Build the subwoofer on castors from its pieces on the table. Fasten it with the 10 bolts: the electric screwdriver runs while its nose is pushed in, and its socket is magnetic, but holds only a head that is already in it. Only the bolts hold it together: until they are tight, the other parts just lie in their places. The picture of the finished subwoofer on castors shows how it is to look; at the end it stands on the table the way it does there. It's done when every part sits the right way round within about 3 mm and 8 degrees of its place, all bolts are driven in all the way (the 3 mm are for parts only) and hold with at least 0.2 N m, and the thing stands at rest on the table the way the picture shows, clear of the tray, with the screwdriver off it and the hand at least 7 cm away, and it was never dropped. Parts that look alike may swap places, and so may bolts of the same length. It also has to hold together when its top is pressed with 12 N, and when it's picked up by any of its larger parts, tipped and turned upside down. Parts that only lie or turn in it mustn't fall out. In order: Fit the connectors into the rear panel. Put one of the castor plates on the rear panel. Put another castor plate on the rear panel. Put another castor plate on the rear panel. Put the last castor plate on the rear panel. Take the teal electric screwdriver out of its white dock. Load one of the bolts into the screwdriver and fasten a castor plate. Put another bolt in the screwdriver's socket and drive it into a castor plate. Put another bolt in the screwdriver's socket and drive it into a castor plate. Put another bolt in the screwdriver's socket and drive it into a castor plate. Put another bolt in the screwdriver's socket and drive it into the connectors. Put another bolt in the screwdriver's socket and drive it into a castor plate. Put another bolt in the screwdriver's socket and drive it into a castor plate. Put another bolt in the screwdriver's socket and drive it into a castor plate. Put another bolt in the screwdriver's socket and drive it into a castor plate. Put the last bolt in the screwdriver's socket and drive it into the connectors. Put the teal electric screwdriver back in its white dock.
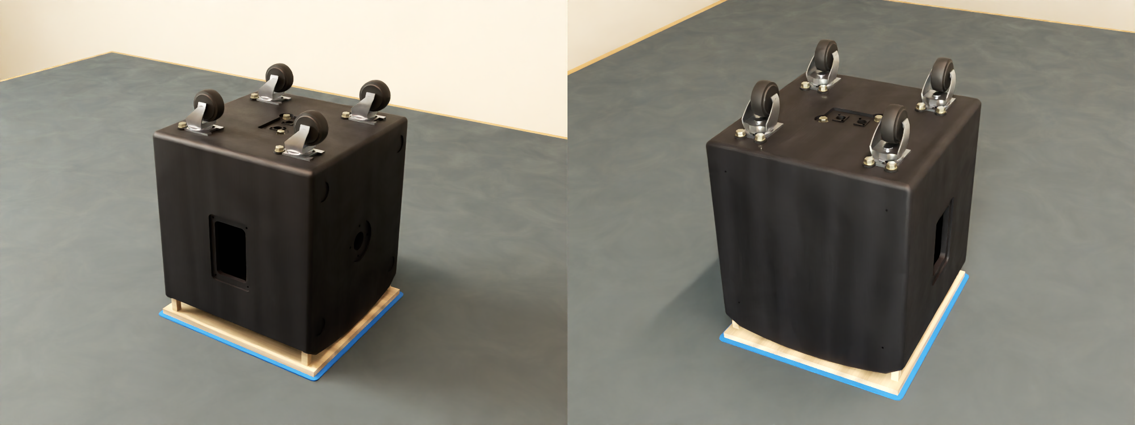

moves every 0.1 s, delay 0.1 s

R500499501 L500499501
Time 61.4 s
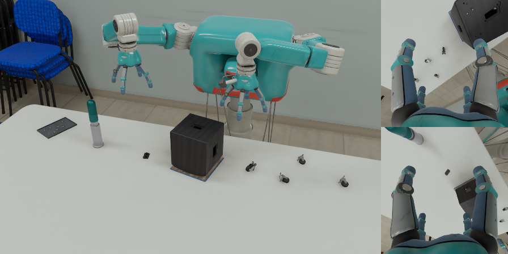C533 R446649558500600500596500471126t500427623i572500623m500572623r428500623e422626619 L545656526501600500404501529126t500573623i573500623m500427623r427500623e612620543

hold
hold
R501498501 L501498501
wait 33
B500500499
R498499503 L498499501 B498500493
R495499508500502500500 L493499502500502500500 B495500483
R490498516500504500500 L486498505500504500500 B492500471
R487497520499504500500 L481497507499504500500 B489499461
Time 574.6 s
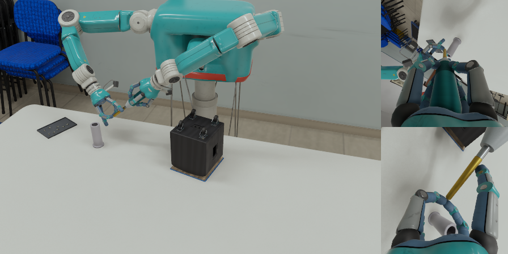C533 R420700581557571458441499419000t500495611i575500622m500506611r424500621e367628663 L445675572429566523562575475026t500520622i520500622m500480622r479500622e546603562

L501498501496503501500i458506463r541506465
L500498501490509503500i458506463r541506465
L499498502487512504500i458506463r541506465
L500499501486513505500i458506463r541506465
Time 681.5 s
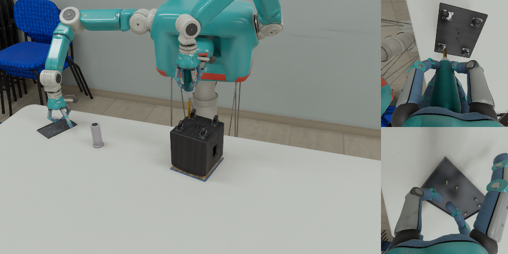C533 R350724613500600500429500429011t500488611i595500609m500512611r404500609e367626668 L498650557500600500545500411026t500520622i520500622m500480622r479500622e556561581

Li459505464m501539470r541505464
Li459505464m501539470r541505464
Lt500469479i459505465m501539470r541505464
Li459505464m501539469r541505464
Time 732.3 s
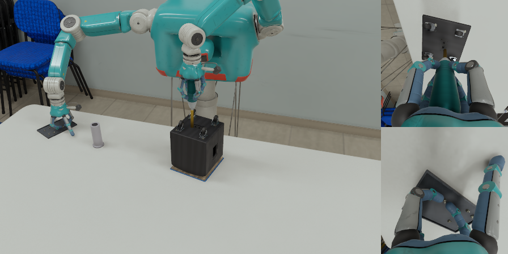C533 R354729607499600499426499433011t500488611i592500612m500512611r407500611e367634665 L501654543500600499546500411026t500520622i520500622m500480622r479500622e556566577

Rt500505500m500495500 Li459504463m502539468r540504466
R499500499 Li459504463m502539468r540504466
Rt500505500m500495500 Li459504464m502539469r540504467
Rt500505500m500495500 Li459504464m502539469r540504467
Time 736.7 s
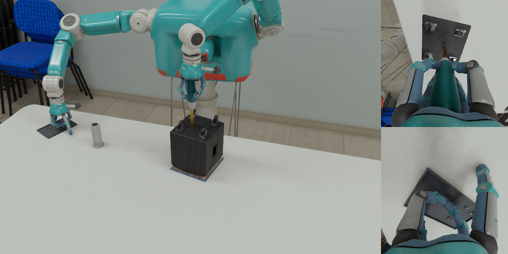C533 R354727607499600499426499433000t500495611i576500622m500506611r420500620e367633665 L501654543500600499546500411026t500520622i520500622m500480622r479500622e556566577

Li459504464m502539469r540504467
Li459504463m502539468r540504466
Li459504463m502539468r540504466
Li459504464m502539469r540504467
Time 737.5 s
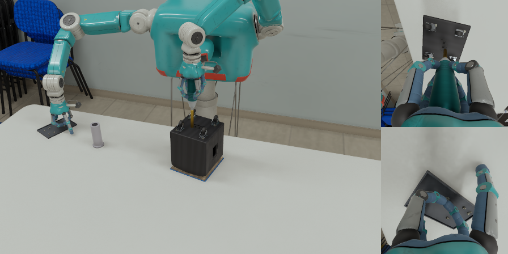C533 R357724605503600497427500432000t500495611i576500622m500506611r420500620e367630666 L501652543500600500545500411026t500520622i520500622m500480622r479500622e556565577

R528471489493497491500 L493469504501502504500t500469478i459504463m502539468r540504466
R532469488491497490500 L486476511502504508500i459504463m502539468r540504466
R533468487491497489500 L478484517504507513500t500470479i459504463m502540468r540504466
R534468487492496489500 L471493521504509516500i459504463m502540468r540504466
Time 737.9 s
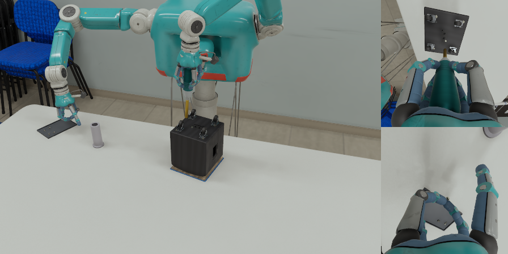C533 R372710599519597485431503428000t500496611i576500622m500506611r420500620e367621668 L493642548485599505537510408026t500520622i520500622m500480622r479500622e560563577

R535468486491496489500 L468499524504510518500i459504463m502539468r540504466
R536470487491497490500 L467503525504510520500i459504463m502539468r540504466
R538474486491497490500 L467508524503509520500i459504463m502539468r540504466
R540481485491497489500 L469514522502509520500i459504463m502539468r540504466
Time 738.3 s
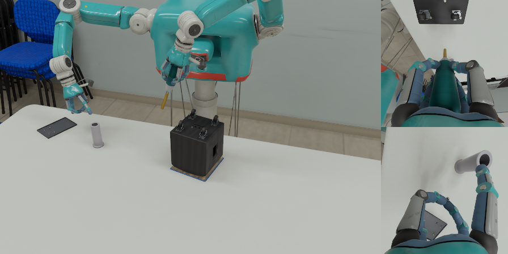C533 R387699593533591475434503425000t500496611i576500622m500506611r420500620e368614669 L480645557462592512521521405026t500520622i520500622m500480622r479500622e563568572

R541489484491497489500 L469519521502509520500i459504463m502539468r540504466
R543495483490497490500t500507494 L470522521501509521500i459504463m502539468r540504466
R545498483490497490500 L470524521500508520500i459504463m502539468r540504466
R545499483490497491500 L470524519500506518500i459504463m502539468r540504466
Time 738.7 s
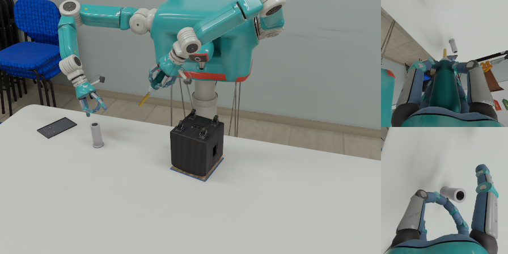C533 R408697585549579464439502421000t500496611i576500622m500506611r420500620e367622668 L464656567437575521499526403026t500520622i520500622m500480622r479500622e563581564

R539501485491498492500 L470525517500505513500i459504463m502539468r540504466
R529503489493499493500 L470527514500503508500i458504463m502539468r540504466
R519505494496499495500 L471525512i458504463m502539468r540504466
R510505498498499498500e501510496 L475522510i458504463m502539468r540504466
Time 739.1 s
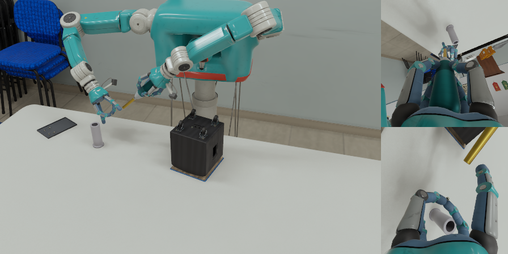C533 R419699581556572459440501420000t500496611i576500622m500506611r420500620e367633666 L452666572431568523493526404026t500520622i520500622m500480622r479500622e553595560

R503503500 L482516507i458504463m502539468r540504466
R500501500499500500500 L489509504i458504463m502539468r540504466
L494503502i458504463m502539468r540504466
Li458504463m502539468r540504466
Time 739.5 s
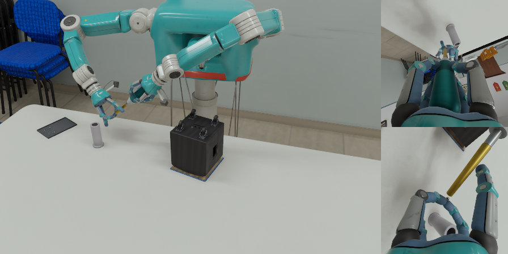C533 R420700580557571458441500420000t500496611i576500622m500506611r419500620e368634666 L446672573430568523493526404026t500520622i520500622m500480622r479500622e547600562

Li458504463m502539468r540504466
Li458504463m502539468r540504466
L501497501i458504463m502539468r540504466
Li458504463m502539468r540504466
Li458504463m502539468r540504466
Li458504463m502539468r540504466
Li458504463m502539468r540504466
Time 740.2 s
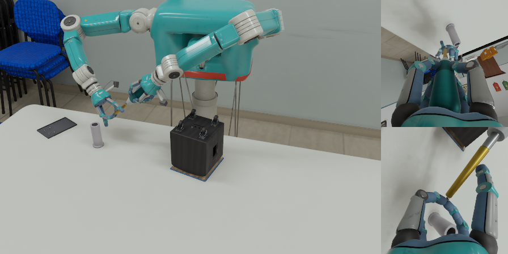C533 R420700580557571458441500420000t500496611i576500622m500506611r419500620e368634666 L446672573430568523493526404026t500520622i520500622m500480622r479500622e547600562

Li458504463m502539468r540504466
Li458504463m502539468r540504466
Li458504463m502539468r540504466
Li458504463m502539468r540504466
Li458504463m502539468r540504466
Li458504463m502539468r540504466
Li458504463m502539468r540504466
Li458504463m502539468r540504466
Li458504463m502539468r540504466
Li458504463m502539468r540504466
Li458504463m502539468r540504466
Li458504463m502539468r540504466
Li458504463m502539468r540504466
Li458504463m502539468r540504466
Li458504463m502539468r540504466
Li458504463m502539468r540504466
Li458504463m502539468r540504466
Li458504463m502539468r540504466
Li458504463m502539468r540504466
Li458504463m502539468r540504466
L500498500i458504463m502539468r540504466
L500499498i458504463m502539468r540504466
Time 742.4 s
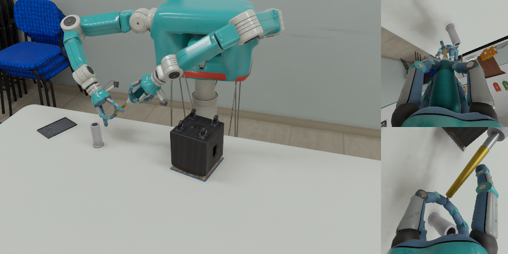C533 R420700580557571458441500420000t500496611i576500622m500506611r419500620e368634666 L446672573430568523493526404026t500520622i520500622m500480622r479500622e547600562

L499501496i458504463m502539468r540504466
L499501496i458504463m502539468r540504466
L498501497i458504463m502539468r540504466
L498500500i458504463m502539468r540504466
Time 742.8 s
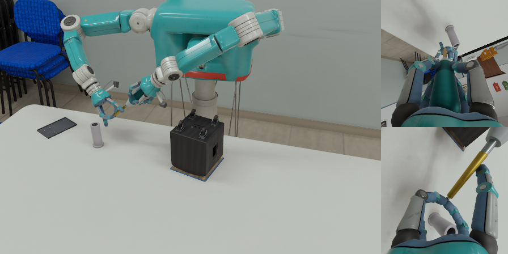C533 R420700580557571458441500420000t500496611i576500622m500506611r419500620e368634666 L445673571430568523493526404026t500520622i520500622m500480622r479500622e546602561

L499500501i458504463m502539468r540504466
Li458504463m502539468r540504466
Li458504463m502539468r540504466
Li458504463m502539469r540504467
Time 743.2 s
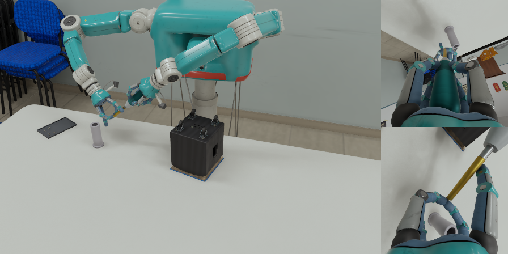C533 R420700580557571458441500420000t500496611i576500622m500506611r418500620e368634666 L445674572430568523493526404026t500520622i520500622m500480622r479500622e546603561

Li458504463m502539469r540504467
Li458504463m502539468r540504466
Li458504463m502539468r540504466
Li458504463m502539469r540504467
Li458504463m502539469r540504467
Li458504463m502539469r540504467
Li458504463m502539468r540504466
L500498501i458504463m502539468r540504466
Li458504463m502539469r540504467
L499498501504496499500i458504463m502539469r540504467
L499498501510490497500i458504463m502539469r540504467
R501497501 L500498502513487496500i458504463m502539469r540504467
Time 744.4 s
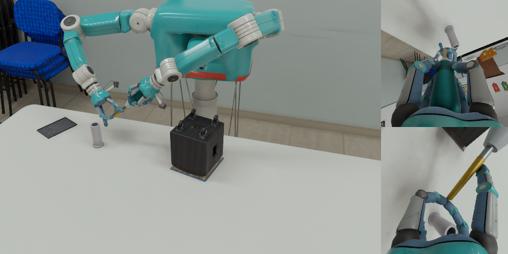C533 R420700580557571458441500420000t500496611i576500622m500506611r418500620e368634666 L445674571430568523498530405026t500520622i520500622m500480622r479500622e545602562

L501498502513487496500i458504463m502539469r540504467
L501498501514487496500i458504463m502539469r540504467
L500498501514487496500i458504463m502539469r540504467
L500498501513487495500i458504463m502539469r540504467
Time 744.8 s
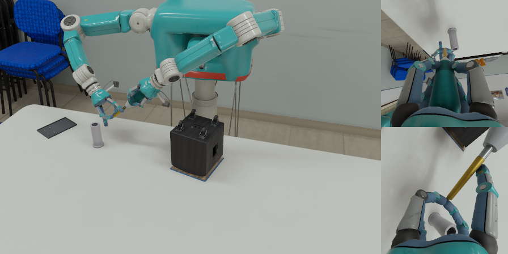C533 R420700580557571458441500420000t500496611i576500622m500506611r418500619e368634666 L445674572430567523519549415026t500520622i520500622m500480622r479500622e545601562

L499498501513487495500i458504463m502539469r540504467
L500498501514487496500i458504463m502539469r540504467
L500498500514487496500i459504463m502539469r540504467
L500497500513487496500i458504463m502539469r540504467
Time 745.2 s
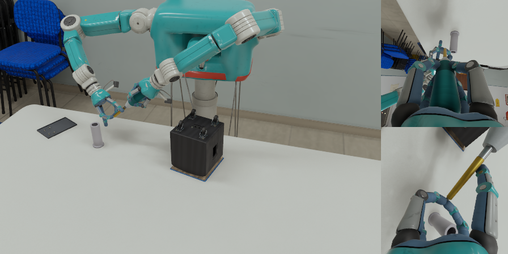C533 R420700580557571458441500420000t500496611i576500622m500506611r418500619e368634666 L445674572430567523538563432026t500520622i520500622m500480622r479500622e544600563

L500497502513487496500i459504463m502539469r540504467
R500498501 L500498502513487496500i459504463m502539469r540504467
L500498501514487496500i459504463m502539468r540504466
L500498500514487496500i459504463m502539469r540504467
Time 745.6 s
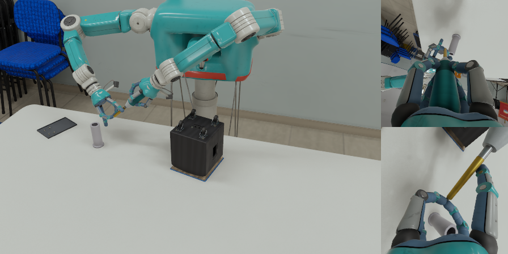C533 R420700580557571458441500420000t500496611i576500622m500506611r418500619e368634666 L445674572430567523553571455026t500520622i520500622m500480622r479500622e543598564

L501498500513488496500i459504463m502539469r540504467
L500497501508492497500i459504463m502539469r540504467
L500497501503497499500i459504463m502539469r540504467
Li459504463m502539469r540504467
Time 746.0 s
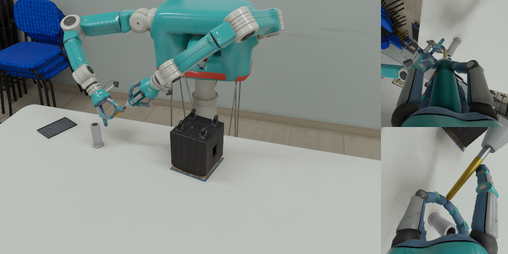C533 R420700580557571458441500420000t500496611i576500622m500506611r418500619e368634666 L445674572429567523562574475026t500520622i520500622m500480622r479500622e543598564

Li459504463m502539469r540504467
Li459504463m502539469r540504467e497496504
Li459504463m502539469r540504467
Li459504463m502539469r540504467
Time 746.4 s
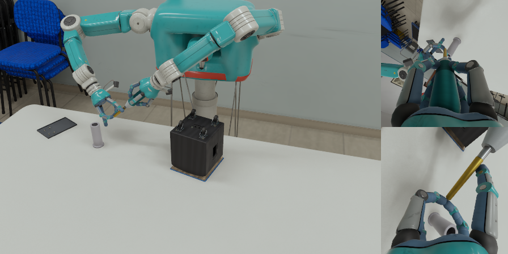C533 R420700580557571458441500420000t500496611i576500622m500506611r418500619e367634666 L445674572429567523562574475026t500520622i520500622m500480622r479500622e542597565

Li459504463m502539469r540504467
L501498500497502501500i459504463m502539469r540504467
L500498500492507503500i459504463m502539469r540504467
L499498501488512504500i459504464m502539469r540504467
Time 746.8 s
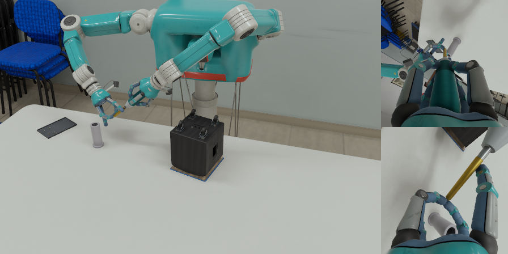C533 R420700580557571458441500420000t500496611i576500622m500506611r417500619e367634666 L445674572429567523561574471026t500520622i520500622m500480622r479500622e542597565

L499498501487513504500i459504463m502539469r540504467
L499498502486513504500i459504463m502539469r540504467
L500498502486513505500i459504463m502539469r540504467
L501499502486513505500i459504463m502539469r540504467
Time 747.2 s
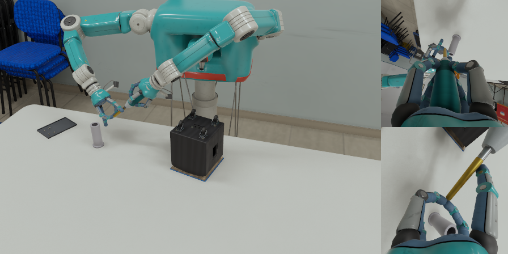C533 R420700580557571458441500420000t500496611i576500622m500506611r417500619e367634666 L444674572430567523548569445026t500520622i520500622m500480622r479500622e542598565

Rt500507495 L501499500487513505500i459504463m502539469r540504467
L500498501487513504500i459504463m502539469r540504467
L499498501486513504500i459504463m502539469r540504467
L499497501486513505500i459504463m502539469r540504467
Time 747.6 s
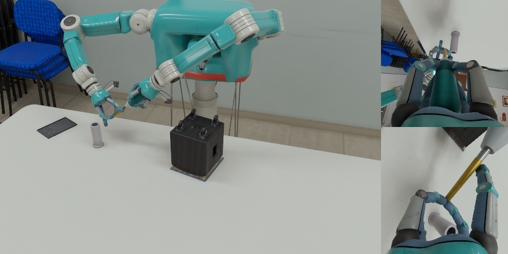C533 R420700580557571458441500420000t500496611i576500622m500506611r417500619e367634666 L445675572430568524531558425026t500520622i520500622m500480622r479500622e543599564

L500498501486513505500i459504464m502539469r540504467
L500498501486512504500i459504464m502539469r540504467
L500498501487512504500i458504464m502539469r540504467
Rt500507494 L500498501487513505500i458504464m502539469r540504467
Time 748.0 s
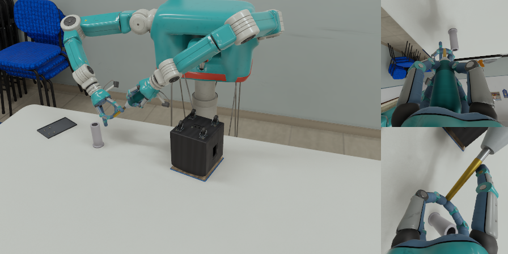C533 R420700580557571458441500420000t500496611i576500622m500506611r417500619e367634666 L444675572430568523511542410026t500520622i520500622m500480622r479500622e544600563

L500498500487513505500i458504464m502539469r540504467
L500498501489510504500i458504464m502539469r540504467
L500498501494505502500i458504464m502539469r540504467
Li458504464m502539469r540504467
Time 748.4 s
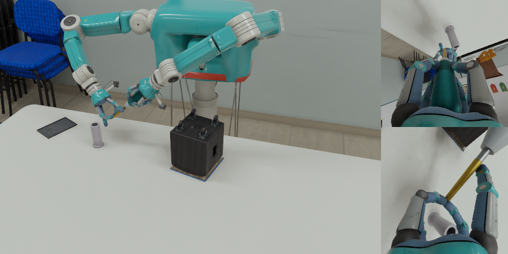C533 R420700580557571458441500420000t500496611i576500622m500506611r417500619e367634666 L445675572430568523493526404026t500520622i520500622m500480622r479500622e544602563

Lt501469478i458504463m502539469r540504467
Li458504463m502539469r540504467
Li458504463m502539469r540504467e497496503
Rm500487489 Lt501470479i458504463m502539469r540504467
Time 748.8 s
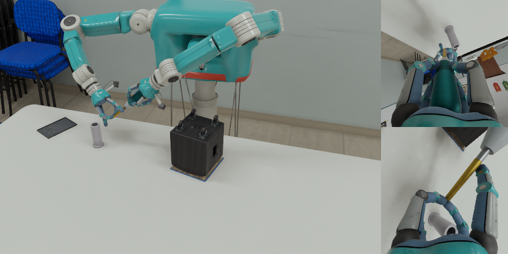C533 R420700580557571458441500420000t500496611i576500622m500506611r417500619e367634666 L445675572430568523493526404026t500520622i520500622m500480622r479500622e544601563

Li458504463m502539469r540504467
L500497501i458504463m502539469r540504467
L500497501502498499500i458504463m502539469r540504467
L500498501504496499500t501469478i458504463m502539469r540504467
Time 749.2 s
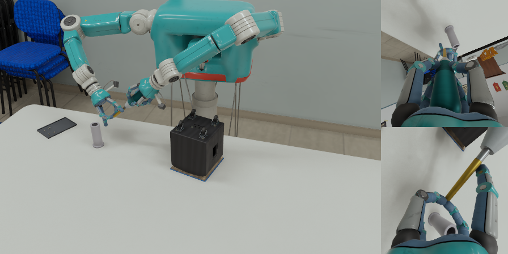C533 R420700580557571458441500419000t500496611i576500622m500506611r417500619e367634666 L444675572431568523495528404026t500520622i520500622m500480622r479500622e544600563

L500498501507493498500i458504464m502539469r540504467
L500498501510490497500t501470479i459504463m502539469r540504467
L500498501512488496500i458504463m502539469r540504467
L500498501512488496500i458504463m502539469r540504467
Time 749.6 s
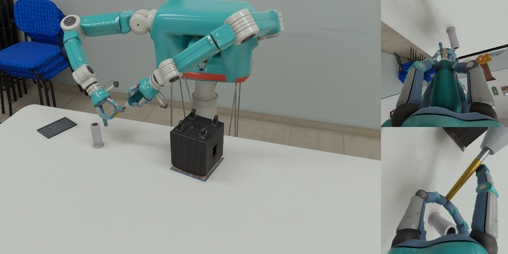C533 R420700580557571458441500419000t500496611i576500622m500506611r417500619e367634666 L444675572430568523509540409026t500520622i520500622m500480622r479500622e543600564

L500498501507493498500i458504464m502539469r540504467
Li459504464m502539469r540504467
L500498501501500500500i458504464m502539469r540504467
Li458504464m502539469r540504467
